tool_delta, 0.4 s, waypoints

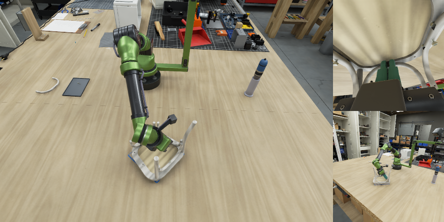R 21 616 405, 35 83 44, -74 -4 67, 6. Camera 656, 3 73 68, 100 -3 0

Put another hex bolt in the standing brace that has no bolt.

R499499501500500500515
